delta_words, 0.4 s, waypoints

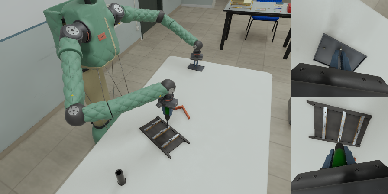R 73 851 831, -1 100 0, -89 -1 46, 31. L 415 996 1601, 0 100 0, 96 0 -27, 9. Camera 1011, -5 65 76, 100 8 0

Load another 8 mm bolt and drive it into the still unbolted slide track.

R down 5 tipaway 0 close 31 L near 1 open 1
